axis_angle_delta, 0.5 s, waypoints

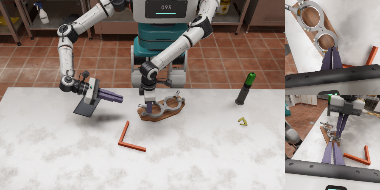R 476 -229 102, 2 91 -41, 100 -2 0, 8. L 512 -87 65, -1 3 -100, 100 3 -1, 6. Base. Camera 1245 -138 984, -67 2 -74, 2 100 0

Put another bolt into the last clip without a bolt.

right position: 0.0 0.0 0.0; gripper: 0.9
left position: 0.2 0.0 -0.1; rotation: 0.00 -0.06 -1.00 8.1; gripper: 0.6
base: 0.0 0.0 0.0
